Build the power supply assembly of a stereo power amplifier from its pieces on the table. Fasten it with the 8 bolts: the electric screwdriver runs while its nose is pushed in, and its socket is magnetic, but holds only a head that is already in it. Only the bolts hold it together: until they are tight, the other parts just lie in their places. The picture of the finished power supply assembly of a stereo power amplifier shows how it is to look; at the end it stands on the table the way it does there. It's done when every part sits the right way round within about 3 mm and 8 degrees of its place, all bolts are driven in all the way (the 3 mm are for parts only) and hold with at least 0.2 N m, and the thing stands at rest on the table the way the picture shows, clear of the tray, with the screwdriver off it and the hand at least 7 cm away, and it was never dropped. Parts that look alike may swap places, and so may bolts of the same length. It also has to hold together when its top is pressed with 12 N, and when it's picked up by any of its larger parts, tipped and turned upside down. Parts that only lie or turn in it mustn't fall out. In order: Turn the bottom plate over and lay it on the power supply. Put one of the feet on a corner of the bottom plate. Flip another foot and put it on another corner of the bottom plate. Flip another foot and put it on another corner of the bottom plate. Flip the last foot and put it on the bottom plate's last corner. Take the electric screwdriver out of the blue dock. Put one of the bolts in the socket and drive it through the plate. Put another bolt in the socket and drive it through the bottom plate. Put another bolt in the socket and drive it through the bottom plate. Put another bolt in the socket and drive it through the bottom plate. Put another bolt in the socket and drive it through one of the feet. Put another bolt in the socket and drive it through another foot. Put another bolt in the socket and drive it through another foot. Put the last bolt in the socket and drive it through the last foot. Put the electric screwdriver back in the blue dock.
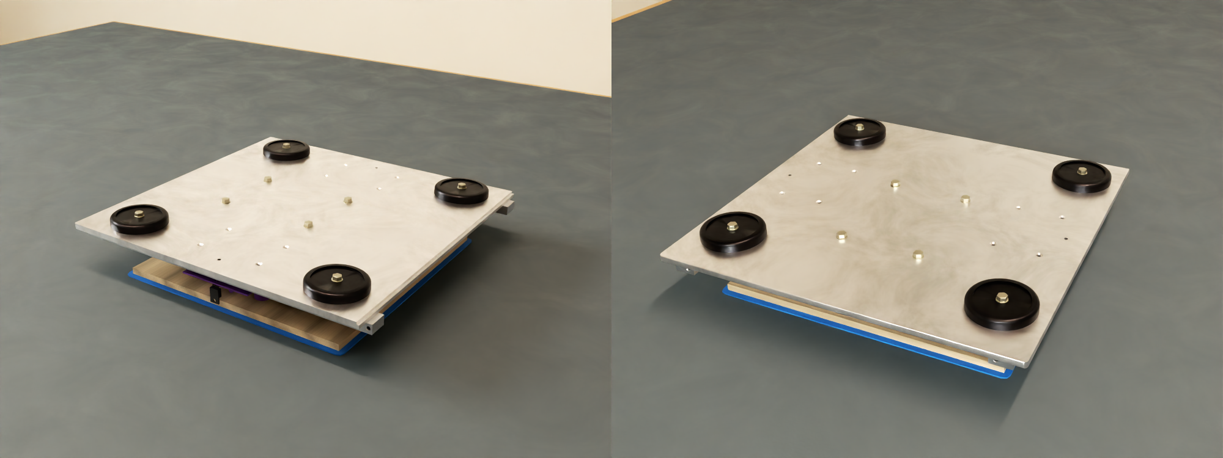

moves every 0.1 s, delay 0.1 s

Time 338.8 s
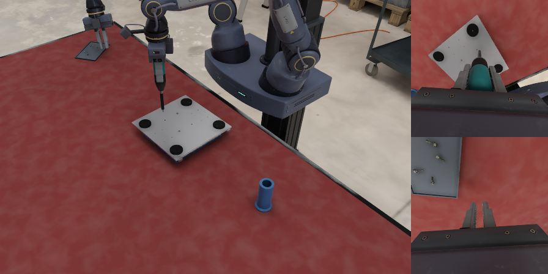C542 R392704620514595473599489511012e453609639 L463667507500600500496500600035e540592515

R491502515504483507500 L503504497
R491503514505483507500 L502504498
R491503513505483507500 L502503498
R492503512505483506500 L502502498
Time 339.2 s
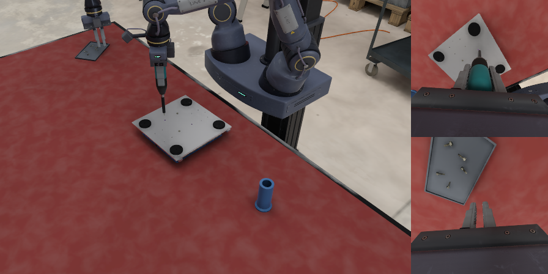C542 R388705627509598482593498536012e452610640 L464669506500600500496500600035e541592515

R493504512505483505500e496504495 L502502499
R494505510506483505500 L502503500
R495505508506483505500 L502502500
R496505509506484504500 L502501499
